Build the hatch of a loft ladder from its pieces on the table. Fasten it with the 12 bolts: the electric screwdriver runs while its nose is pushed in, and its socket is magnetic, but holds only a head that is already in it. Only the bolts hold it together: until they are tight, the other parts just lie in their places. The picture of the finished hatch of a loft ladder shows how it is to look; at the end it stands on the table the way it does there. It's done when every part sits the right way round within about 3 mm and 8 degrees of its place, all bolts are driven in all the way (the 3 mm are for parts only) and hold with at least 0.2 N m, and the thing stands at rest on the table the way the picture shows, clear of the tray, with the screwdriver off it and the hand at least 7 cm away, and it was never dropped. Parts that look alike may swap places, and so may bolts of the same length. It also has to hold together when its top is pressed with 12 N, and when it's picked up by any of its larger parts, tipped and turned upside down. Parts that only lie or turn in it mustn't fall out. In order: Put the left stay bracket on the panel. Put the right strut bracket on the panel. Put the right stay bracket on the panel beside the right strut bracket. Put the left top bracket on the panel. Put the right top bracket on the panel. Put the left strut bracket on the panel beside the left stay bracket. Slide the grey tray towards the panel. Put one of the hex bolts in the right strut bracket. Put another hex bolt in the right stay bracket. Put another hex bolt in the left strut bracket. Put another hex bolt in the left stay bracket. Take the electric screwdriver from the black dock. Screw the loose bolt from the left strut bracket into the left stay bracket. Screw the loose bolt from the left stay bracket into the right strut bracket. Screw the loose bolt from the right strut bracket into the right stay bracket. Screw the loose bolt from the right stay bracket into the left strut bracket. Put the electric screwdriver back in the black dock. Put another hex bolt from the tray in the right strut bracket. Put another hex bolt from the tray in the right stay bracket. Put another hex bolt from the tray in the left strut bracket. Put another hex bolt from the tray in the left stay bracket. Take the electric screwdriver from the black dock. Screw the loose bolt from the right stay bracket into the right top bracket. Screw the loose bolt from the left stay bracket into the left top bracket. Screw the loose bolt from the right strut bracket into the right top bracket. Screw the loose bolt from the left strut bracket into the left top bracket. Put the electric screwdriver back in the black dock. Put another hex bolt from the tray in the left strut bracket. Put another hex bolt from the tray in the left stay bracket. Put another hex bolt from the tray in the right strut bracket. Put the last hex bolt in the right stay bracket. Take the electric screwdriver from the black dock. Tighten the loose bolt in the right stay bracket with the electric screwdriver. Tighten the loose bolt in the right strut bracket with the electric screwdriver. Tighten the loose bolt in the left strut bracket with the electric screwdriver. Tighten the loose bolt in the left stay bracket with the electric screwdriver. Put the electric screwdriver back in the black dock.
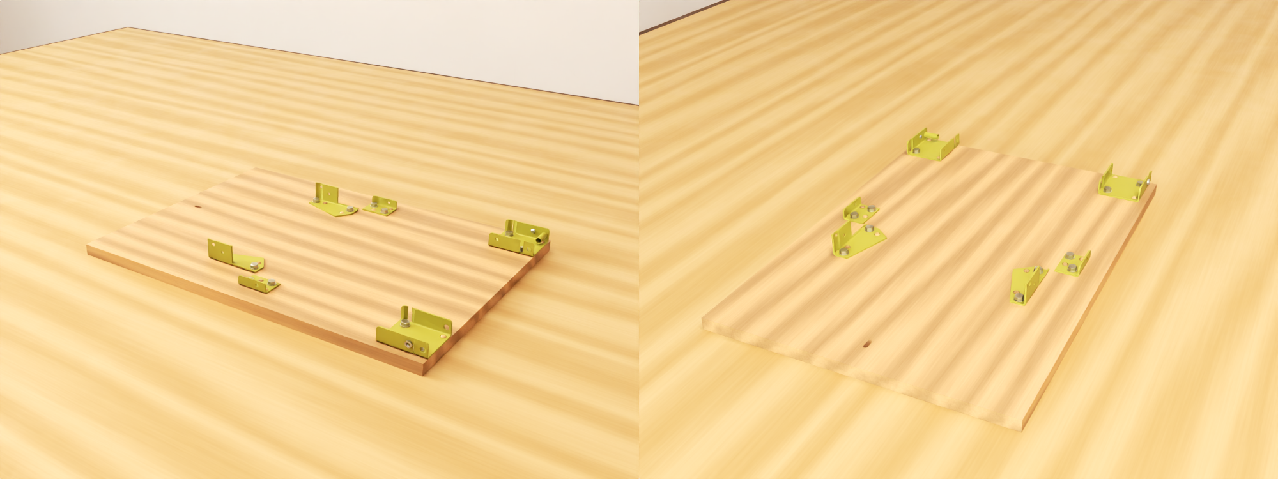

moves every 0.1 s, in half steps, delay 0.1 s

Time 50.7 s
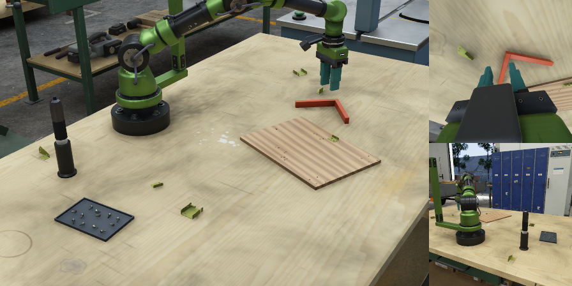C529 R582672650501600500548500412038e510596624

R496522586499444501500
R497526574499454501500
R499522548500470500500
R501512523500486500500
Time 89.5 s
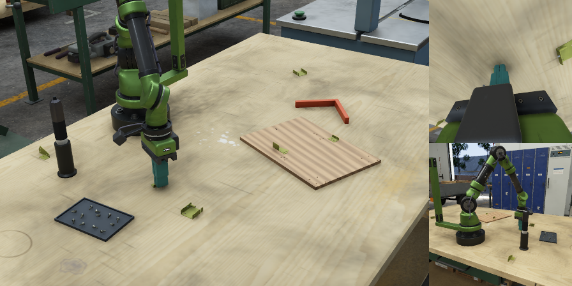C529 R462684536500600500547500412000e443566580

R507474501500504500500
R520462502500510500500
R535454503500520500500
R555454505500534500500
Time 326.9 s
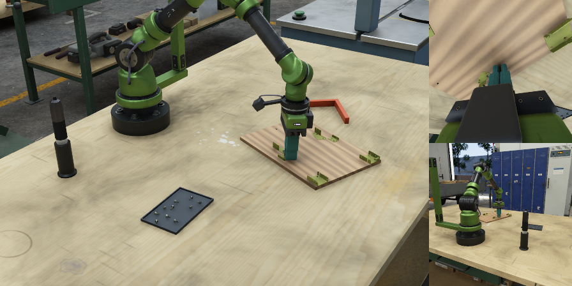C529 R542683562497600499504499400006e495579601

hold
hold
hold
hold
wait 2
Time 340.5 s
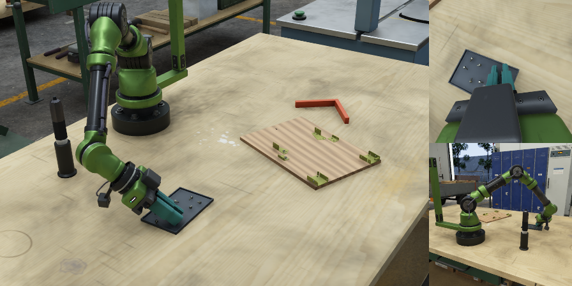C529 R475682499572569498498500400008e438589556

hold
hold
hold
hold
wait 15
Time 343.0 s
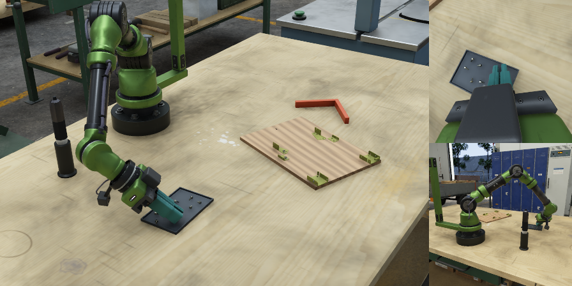C529 R475681499572570498497500400006e438588557

R549464527500508511500
R563466538500512514500
R574476547502514516500
R581488551503514517500
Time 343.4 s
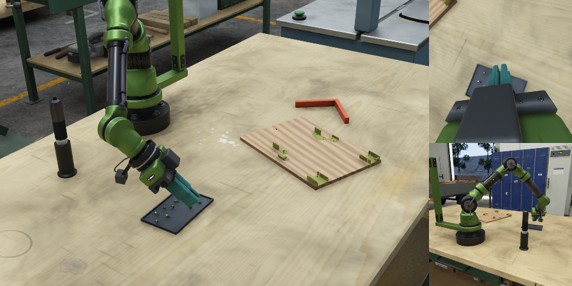C529 R485674505566575494491500400006e446578565

R584498554503514517500
R581502554502514516500
R581502554503516517500
R581502557505516515500
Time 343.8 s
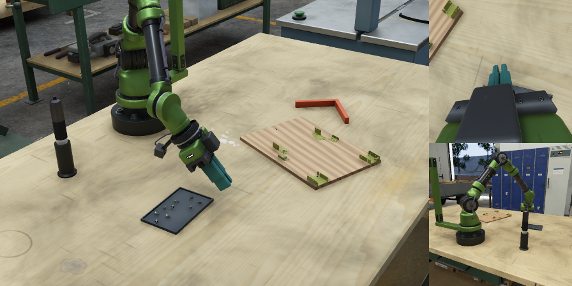C529 R503673516555583489480500402006e457570576

R580502558505514515500
R580502558505514515500
R578502560506516517500
R573500563506516517500e571506564
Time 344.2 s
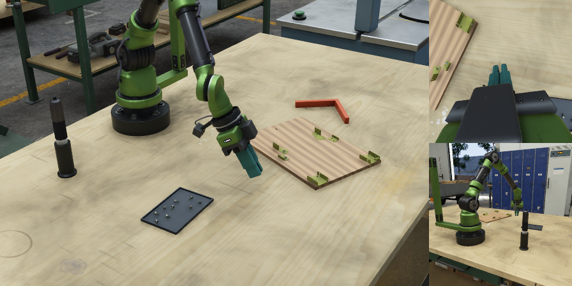C529 R521673529543589486469500405006e470568587

R570500566506516517500
R570502568508516515500
R569504573508516515500
R566504576508516515500
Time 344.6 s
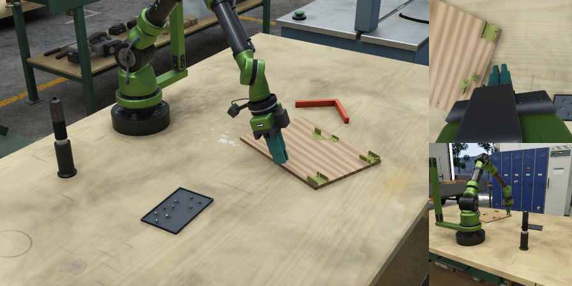C529 R536673543530595486458500409006e484570601

R565504577508516515500
R565504577509516514500
R563502579509516514500
R559502580512516514500
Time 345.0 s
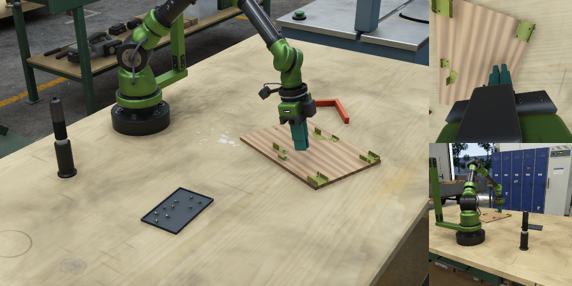C529 R551674560517598489447499415006e495576613

R556508580512516514500e539544537
R553518578510514512500
R546522571509512511500
R536522558509512508500
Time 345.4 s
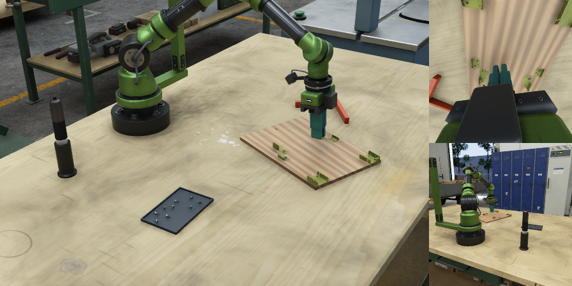C529 R563676577505600496438500422006e503585621

R524516539506508505500
R512508517
R504502504
hold
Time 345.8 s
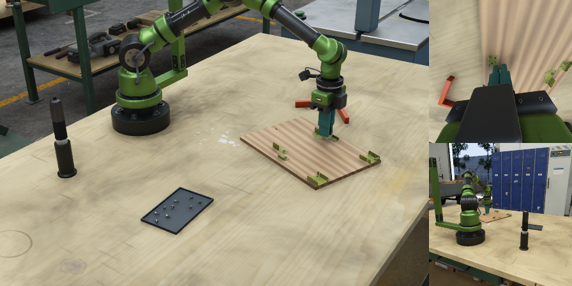C529 R569679586500600499433499426006e507591623

R500500500501500501500
hold
hold
hold
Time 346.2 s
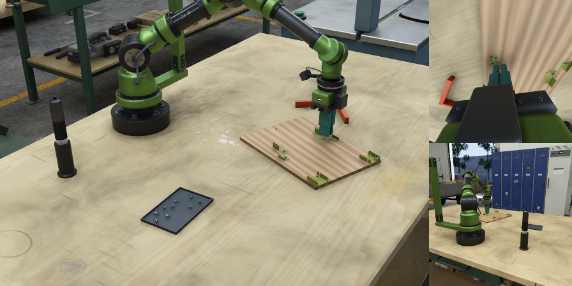C529 R569679586499600500433500426006e508592623

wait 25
R500504500
R501510499
R503512500
R501510501
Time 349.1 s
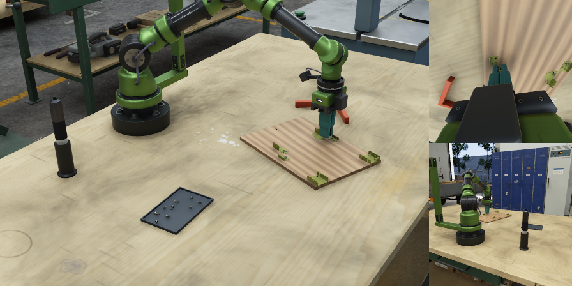C529 R569680586499600500433500426006e508592623

R499506501
R499504501
R501502501
R501504501
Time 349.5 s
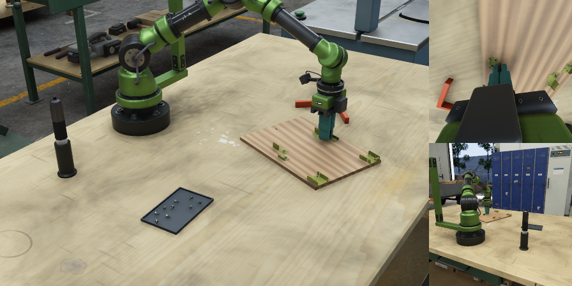C529 R569682586499600500433500426006e508593623

R500504500
R500504497
hold
R500502500
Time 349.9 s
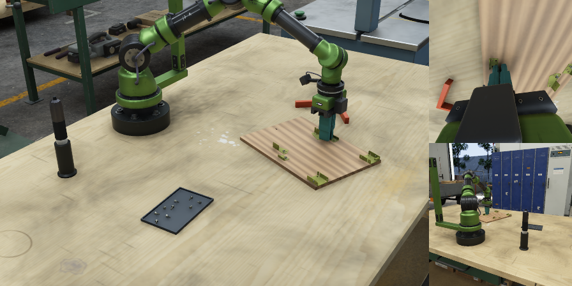C529 R569683586499600500433500426006e509593623

hold
hold
hold
hold
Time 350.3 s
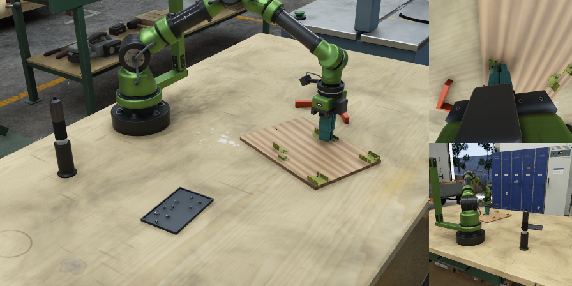C529 R569683586499600500433500426006e509593623

hold
hold
hold
hold
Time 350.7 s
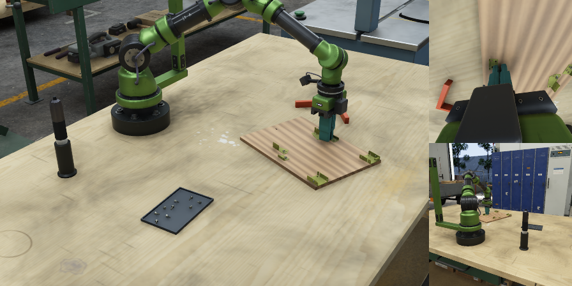C529 R569683586499600500433500426006e509593623

hold
hold
hold
hold
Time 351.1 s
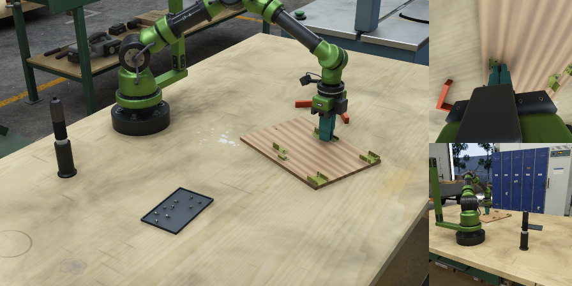C529 R569683586499600500433500426006e509593623

hold
hold
hold
hold
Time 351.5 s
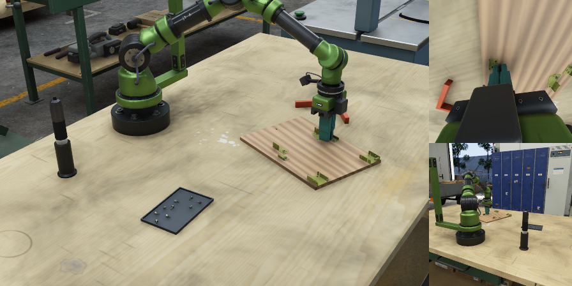C529 R569683586499600500433500426006e509593623

hold
hold
hold
hold
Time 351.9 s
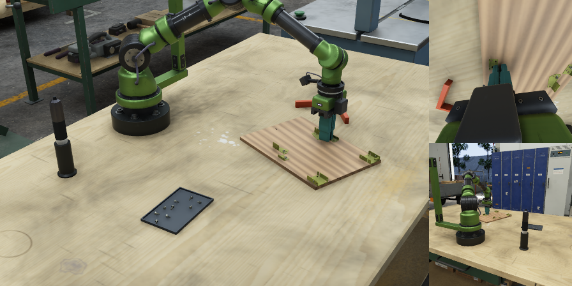C529 R569683586499600500433500426006e509593623

hold
hold
hold
hold
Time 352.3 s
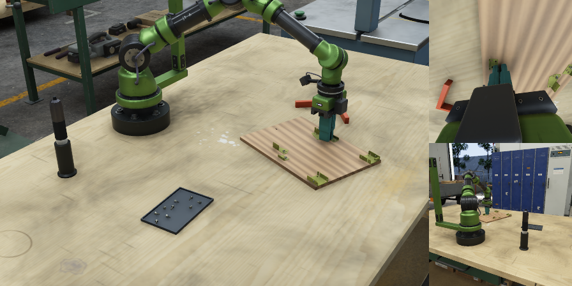C529 R569683586499600500433500426006e509593623

hold
hold
hold
hold
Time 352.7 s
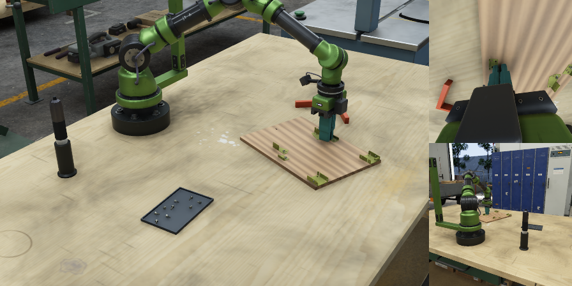C529 R569683586499600500433500426006e509593623

hold
hold
hold
hold
